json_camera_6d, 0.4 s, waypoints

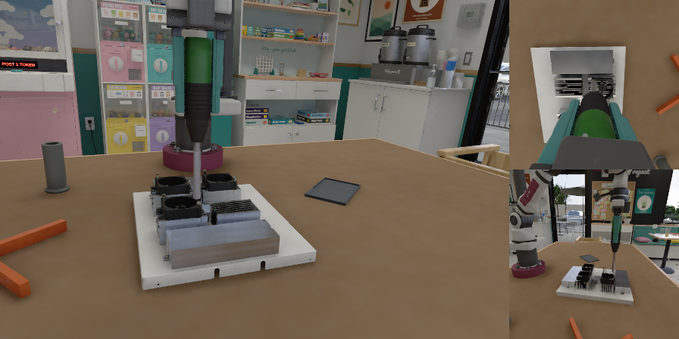R -80 -92 494, -6 95 30, -97 2 -25, 37. Camera 298, 5 -95 -30
{"arm": {"position": [-0.080, -0.092, 0.494], "rotation": [0.246, 0.300, -0.921, -0.968, 0.022, -0.252], "gripper": 0.037}}

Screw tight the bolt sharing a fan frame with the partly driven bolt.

{"arm": {"position": [-0.078, -0.090, 0.494], "rotation": [0.245, 0.300, -0.922, -0.968, 0.023, -0.250], "gripper": 0.027}}
